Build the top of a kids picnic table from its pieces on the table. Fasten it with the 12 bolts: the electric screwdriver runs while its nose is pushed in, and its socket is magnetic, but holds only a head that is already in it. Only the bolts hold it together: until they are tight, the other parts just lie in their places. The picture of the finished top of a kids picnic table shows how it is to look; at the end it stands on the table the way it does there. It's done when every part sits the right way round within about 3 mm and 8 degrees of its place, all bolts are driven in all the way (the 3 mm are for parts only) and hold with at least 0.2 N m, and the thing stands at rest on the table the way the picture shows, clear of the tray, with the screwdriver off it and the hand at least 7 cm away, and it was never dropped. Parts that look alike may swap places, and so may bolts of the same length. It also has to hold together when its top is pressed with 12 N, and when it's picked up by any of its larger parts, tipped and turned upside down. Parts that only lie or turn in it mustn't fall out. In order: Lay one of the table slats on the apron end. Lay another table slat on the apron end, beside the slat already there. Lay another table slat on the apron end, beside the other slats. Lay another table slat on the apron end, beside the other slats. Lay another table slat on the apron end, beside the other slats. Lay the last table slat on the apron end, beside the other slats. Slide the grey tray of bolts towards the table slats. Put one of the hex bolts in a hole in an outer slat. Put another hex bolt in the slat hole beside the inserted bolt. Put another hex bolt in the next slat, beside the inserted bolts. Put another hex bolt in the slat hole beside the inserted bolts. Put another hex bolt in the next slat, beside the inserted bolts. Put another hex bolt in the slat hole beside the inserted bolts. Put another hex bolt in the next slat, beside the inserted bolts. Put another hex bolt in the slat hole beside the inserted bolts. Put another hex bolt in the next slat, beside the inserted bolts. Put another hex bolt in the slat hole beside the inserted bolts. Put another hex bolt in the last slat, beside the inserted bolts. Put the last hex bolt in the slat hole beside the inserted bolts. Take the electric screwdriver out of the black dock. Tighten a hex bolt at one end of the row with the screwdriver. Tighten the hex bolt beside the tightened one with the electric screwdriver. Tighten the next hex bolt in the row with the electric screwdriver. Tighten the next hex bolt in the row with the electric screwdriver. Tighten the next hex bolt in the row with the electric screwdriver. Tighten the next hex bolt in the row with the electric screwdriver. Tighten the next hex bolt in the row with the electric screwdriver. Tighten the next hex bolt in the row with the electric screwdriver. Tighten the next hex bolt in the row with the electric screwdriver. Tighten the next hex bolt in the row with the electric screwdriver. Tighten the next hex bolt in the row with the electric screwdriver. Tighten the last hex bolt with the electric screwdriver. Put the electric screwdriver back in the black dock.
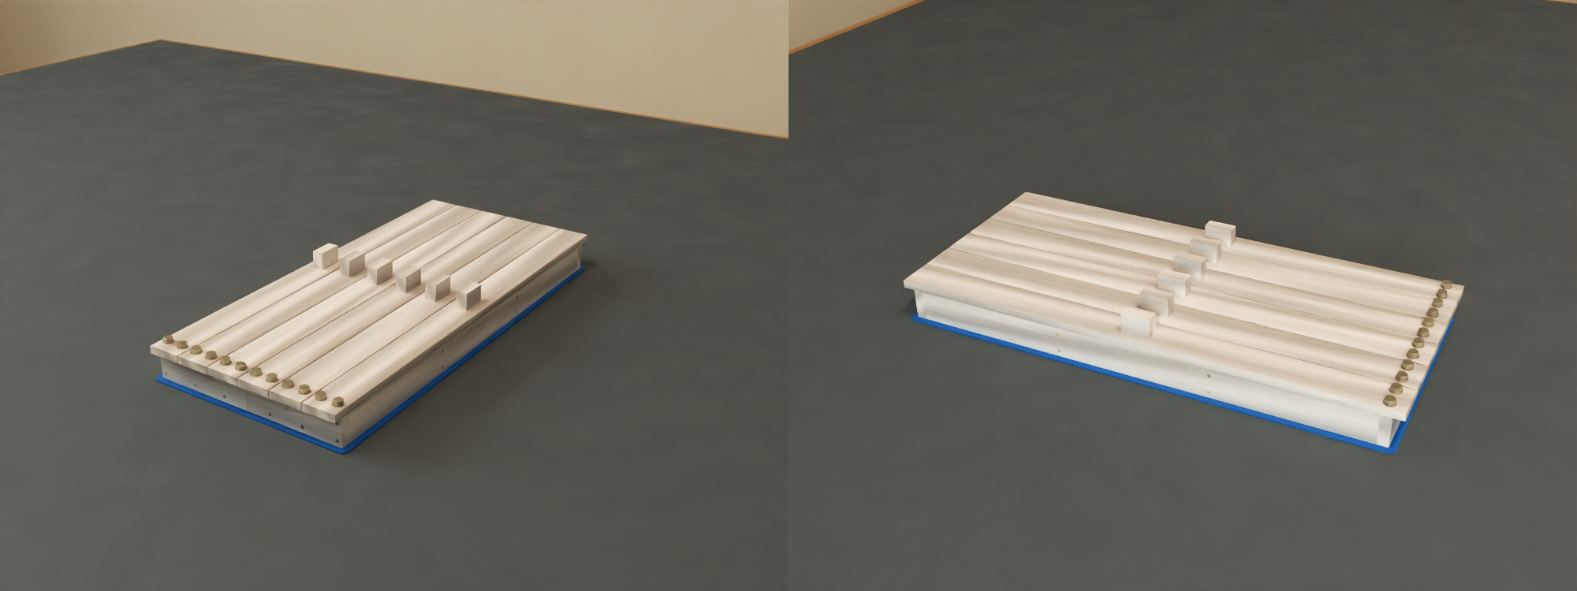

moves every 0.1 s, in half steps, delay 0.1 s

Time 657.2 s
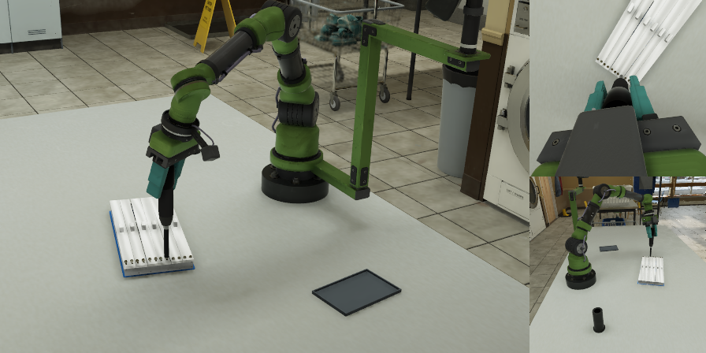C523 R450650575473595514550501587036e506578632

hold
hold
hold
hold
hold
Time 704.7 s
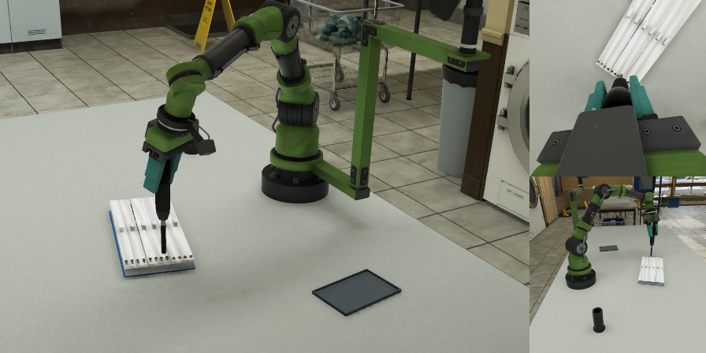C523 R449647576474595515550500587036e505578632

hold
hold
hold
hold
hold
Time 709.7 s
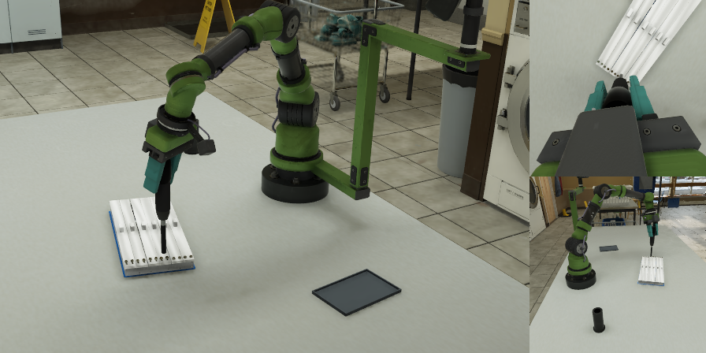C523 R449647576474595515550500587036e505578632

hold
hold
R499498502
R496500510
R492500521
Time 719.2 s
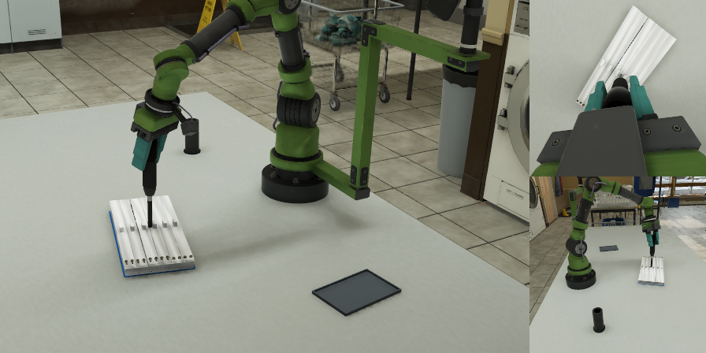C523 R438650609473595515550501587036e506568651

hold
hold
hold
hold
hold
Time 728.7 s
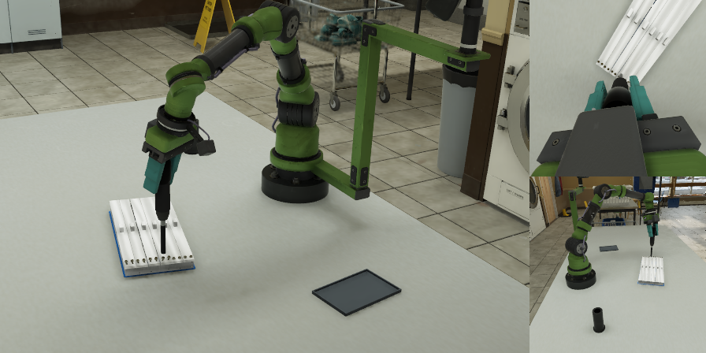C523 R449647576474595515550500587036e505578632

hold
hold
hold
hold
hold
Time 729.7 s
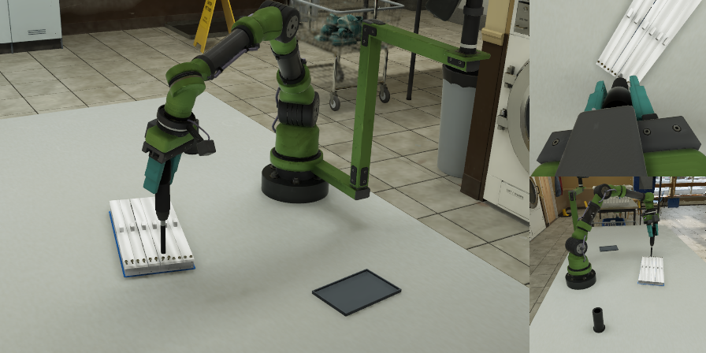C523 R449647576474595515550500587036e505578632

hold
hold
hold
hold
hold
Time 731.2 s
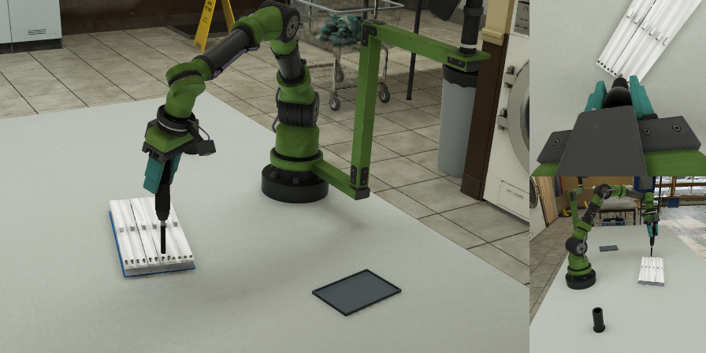C523 R449647576474595515550500587036e505578632

hold
hold
hold
hold
hold
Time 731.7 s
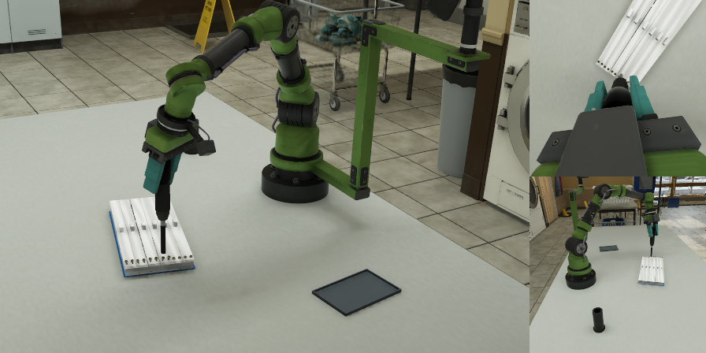C523 R449647576474595515550500587036e505578632

hold
hold
hold
hold
hold
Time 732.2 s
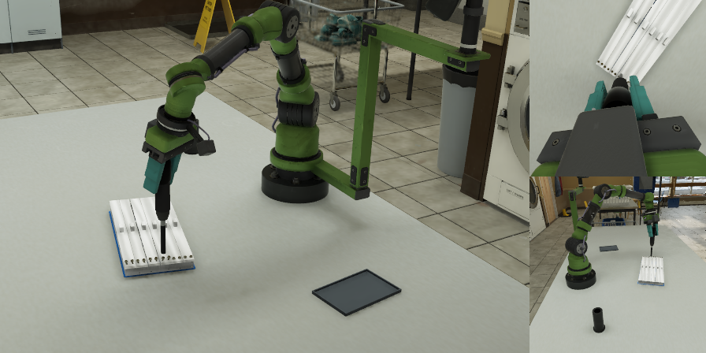C523 R449647576474595515550500587036e505578632

hold
hold
hold
hold
hold
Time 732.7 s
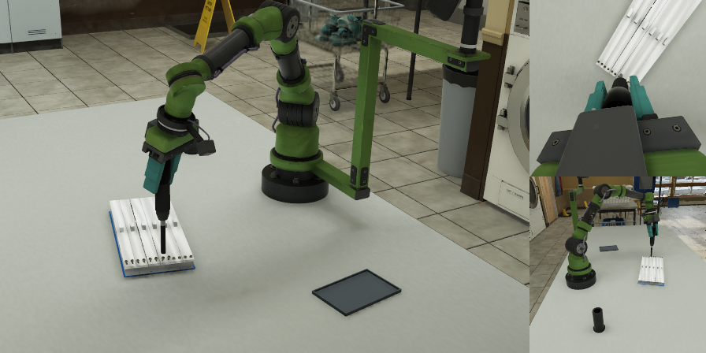C523 R449647576474595515550500587036e505578632

hold
hold
hold
hold
hold
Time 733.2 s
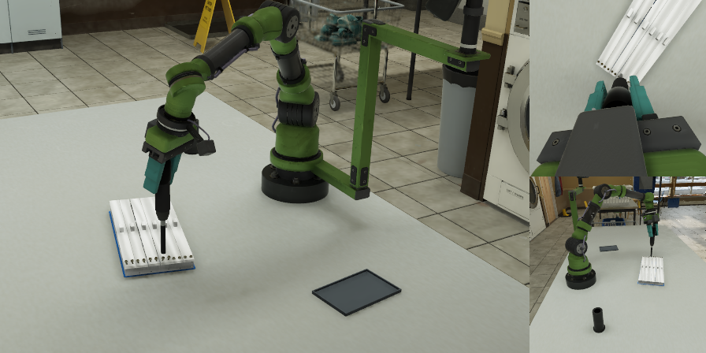C523 R449647576474595515550500587036e505578632

hold
hold
hold
hold
hold
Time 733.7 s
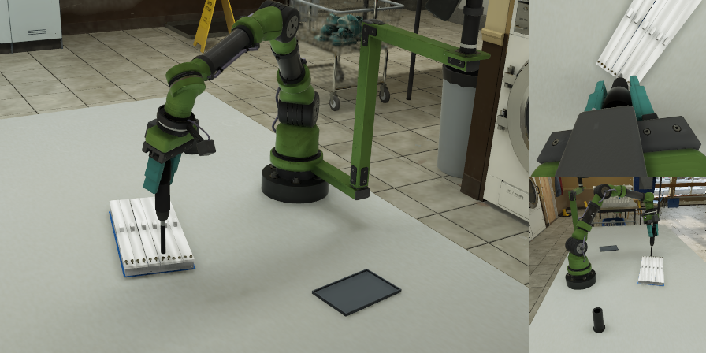C523 R449647576474595515550500587036e505578632

hold
hold
hold
hold
hold
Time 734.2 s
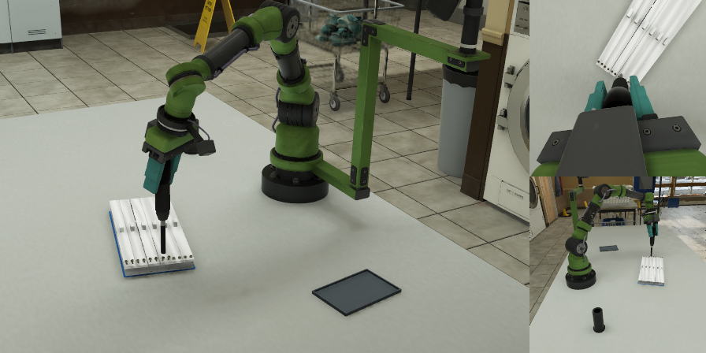C523 R449647576474595515550500587036e505578632

hold
hold
hold
hold
hold
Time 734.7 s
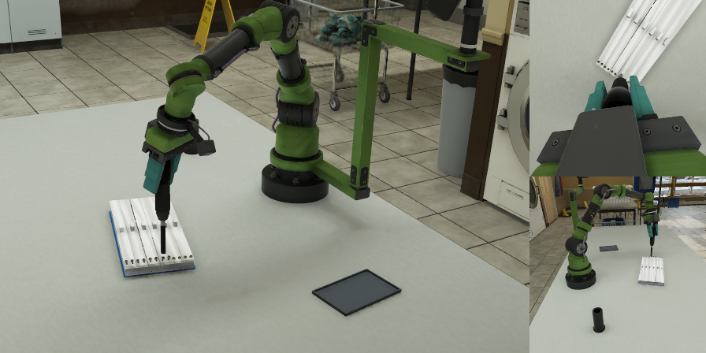C523 R449647576474595515550500587036e505578632

hold
hold
hold
R506498499
R509498496
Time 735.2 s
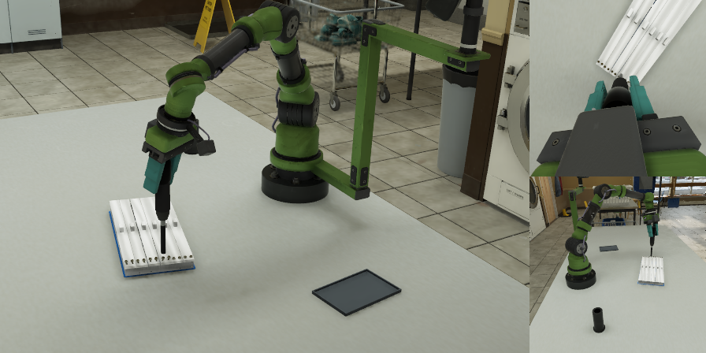C523 R449647576474595515550500587036e505578632

R510500495498500499500
R508500495499500497500
hold
hold
R500498500
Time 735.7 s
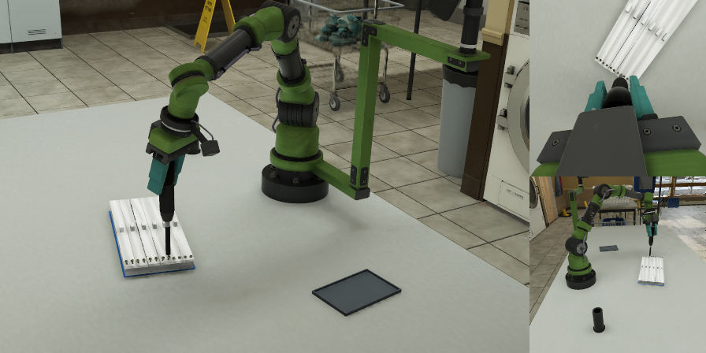C523 R451648575475596515550499587036e506578632

hold
hold
hold
hold
hold
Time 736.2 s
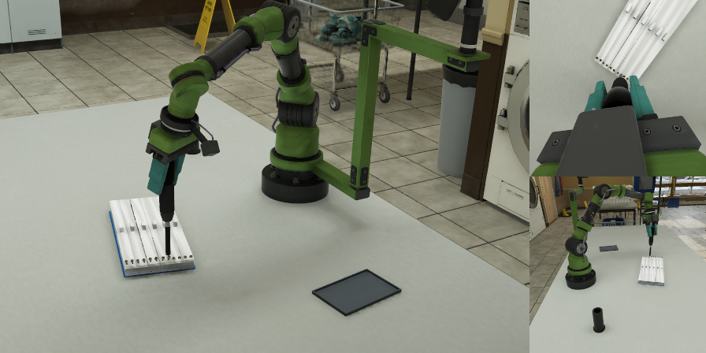C523 R451648575475596515550499587036e506578632

hold
hold
hold
hold
hold
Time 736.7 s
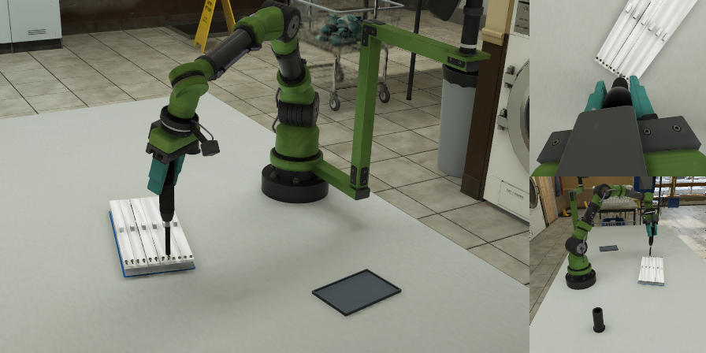C523 R451648575475596515550499587036e506578632

hold
hold
hold
hold
hold
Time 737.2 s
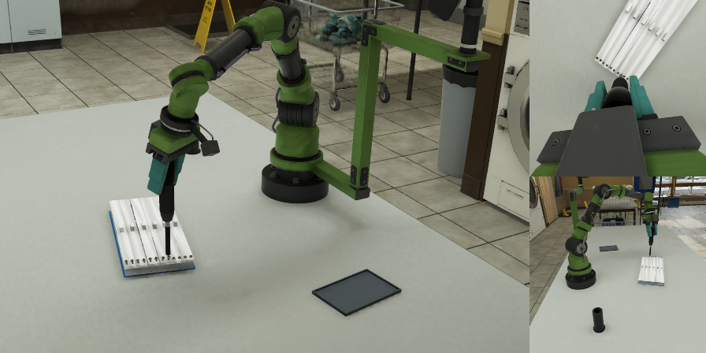C523 R451648575475596515550499587036e506578632

hold
hold
hold
hold
hold
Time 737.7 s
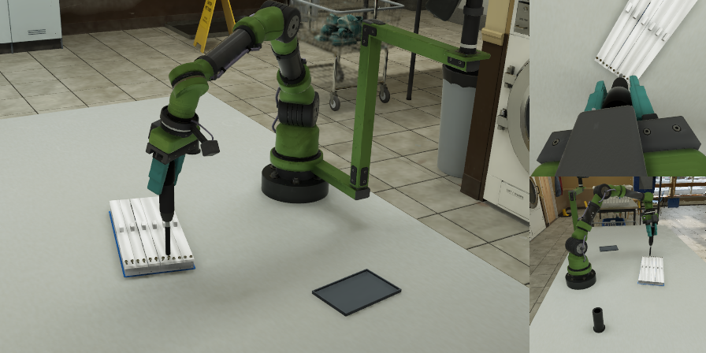C523 R451648575475596515550499587036e506578632

hold
hold
hold
hold
hold
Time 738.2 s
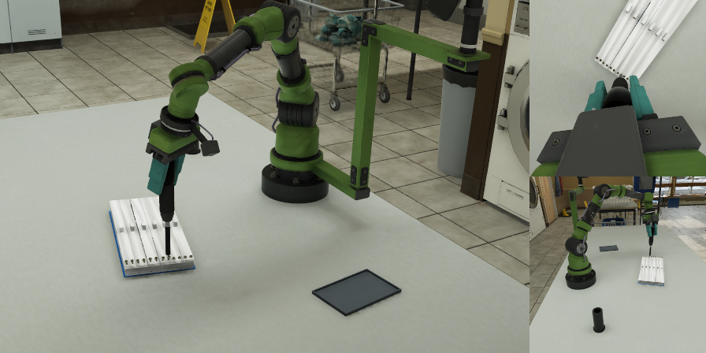C523 R451648575475596515550499587036e506578632

hold
hold
hold
hold
hold
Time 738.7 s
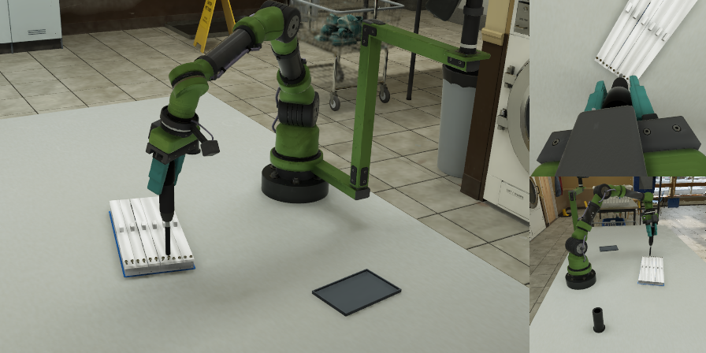C523 R451648575475596515550499587036e506578632

hold
hold
hold
hold
hold
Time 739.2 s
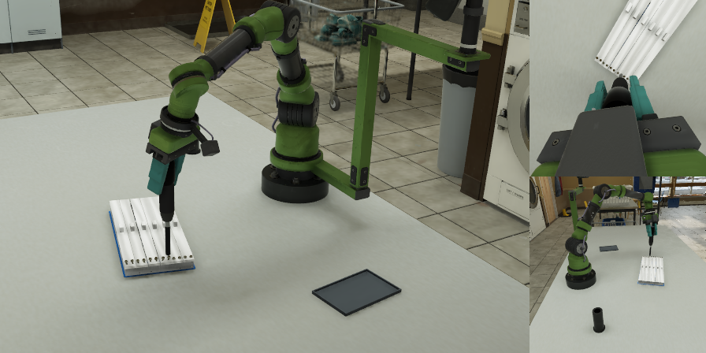C523 R451648575475596515550499587036e506578632

hold
hold
hold
hold
hold
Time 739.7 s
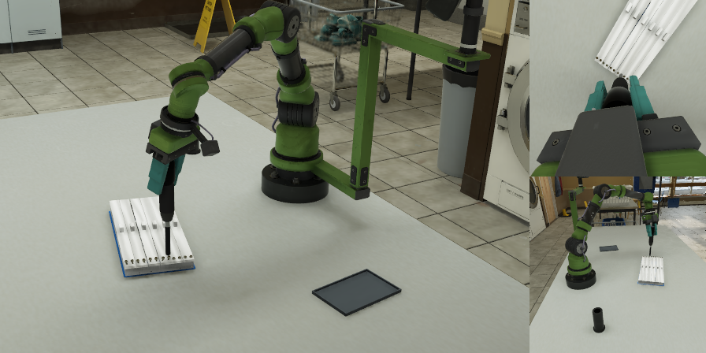C523 R451648575475596515550499587036e506578632

hold
hold
hold
hold
hold
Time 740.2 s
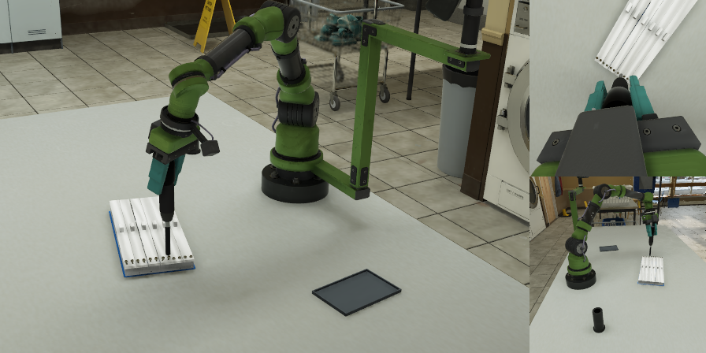C523 R451648575475596515550499587036e506578632

hold
hold
R503500499
R503504499
R503504499
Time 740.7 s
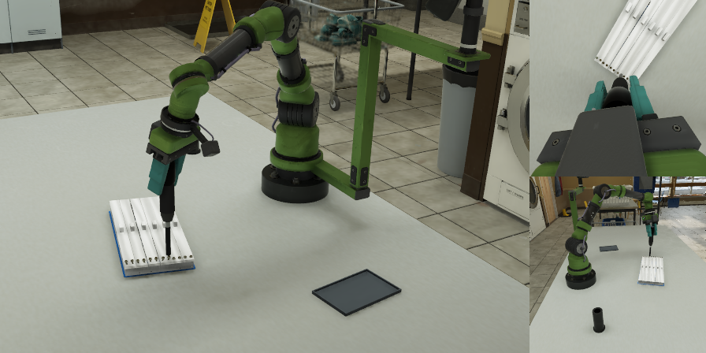C523 R451648575475596515550499587036e506578632

R502504501
hold
R500502500
hold
hold
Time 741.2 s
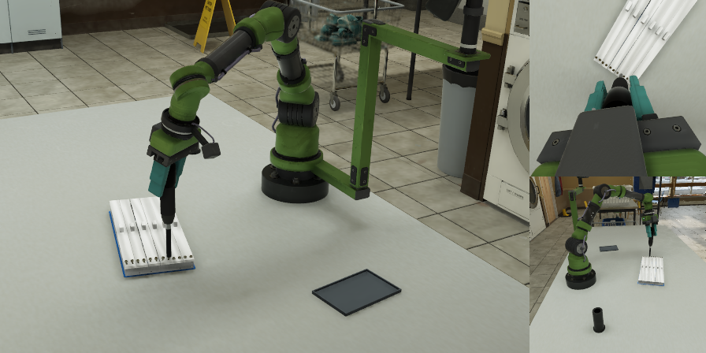C523 R451649575475596515550499587036e506579632

hold
hold
hold
hold
hold
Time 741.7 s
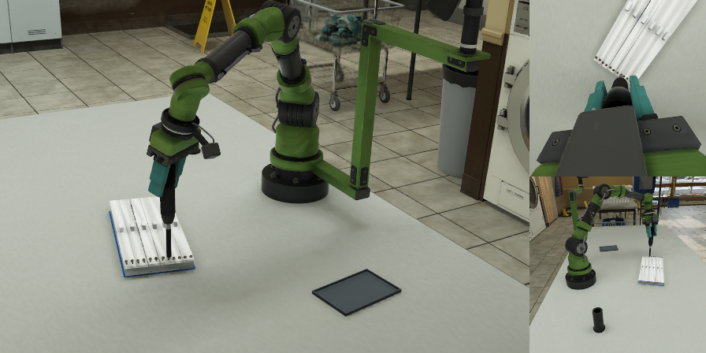C523 R451649575475596515550499587036e506579632

hold
R500500500
R498500499
hold
R496500500
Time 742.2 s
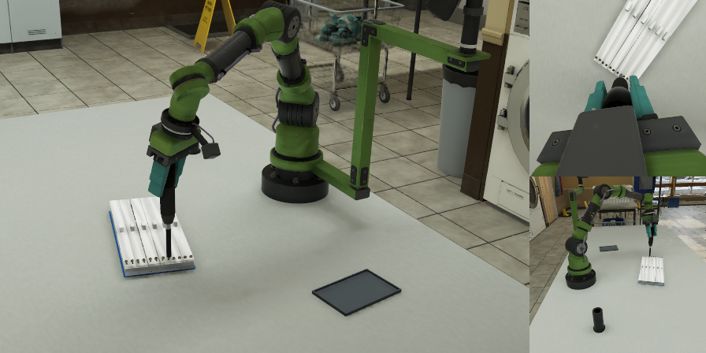C523 R451649575475596515550499587036e506579631

hold
R497500501
hold
hold
hold
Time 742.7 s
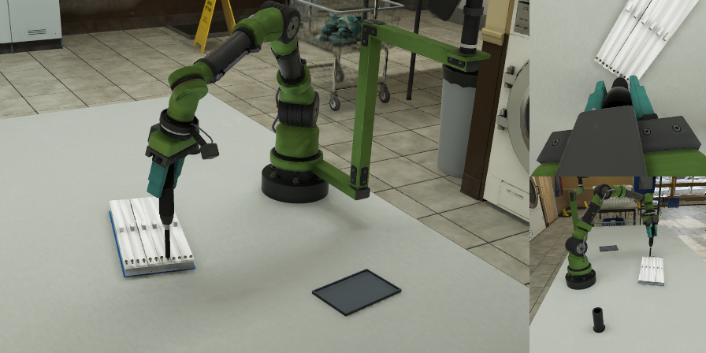C523 R451649575475596515550499587036e505579631

R502498501
R502502501
R502504501
R502506501
R502508501
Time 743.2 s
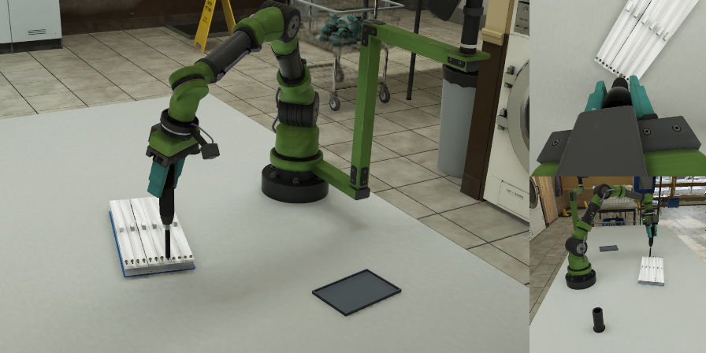C523 R451649575475596515550500587036e506578632

R502508501
R502508501
hold
hold
hold
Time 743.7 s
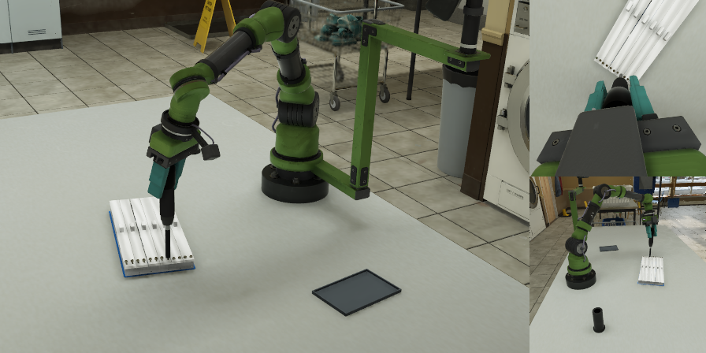C523 R451650575475596515550500587036e506578632

hold
hold
hold
hold
hold
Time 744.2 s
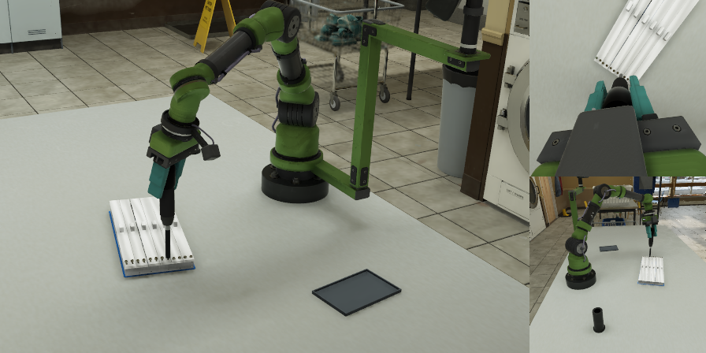C523 R451650575475596515550500587036e506578632

hold
hold
hold
hold
hold
